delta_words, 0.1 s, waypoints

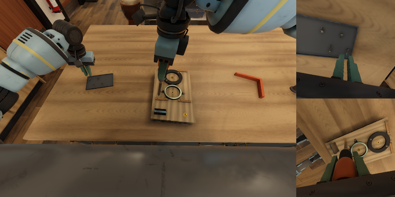R 49 247 255, -2 100 1, 27 0 96, 37. L -329 416 410, -13 99 -2, -98 -14 -15, 9. Base. Camera 463, 0 86 51, 100 0 0

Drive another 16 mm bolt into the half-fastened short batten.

R left 1 down 3 tipaway 0 close 36 L left 5 down 12 cw 1 tipleft 1 open 1 B500500500
